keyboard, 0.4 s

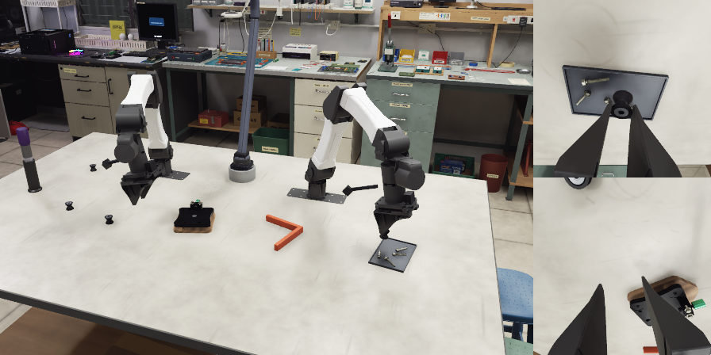R -396 687 1359, 21 97 -8, 34 1 94, 44. L 319 707 1208, 17 98 -10, 57 -2 82, 24. Camera 777, 0 41 91, 100 1 0

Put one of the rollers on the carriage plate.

R> a85 f3 w6 k2 e11 l2 L> a69 r5 s25 i1 e24 j1 x4
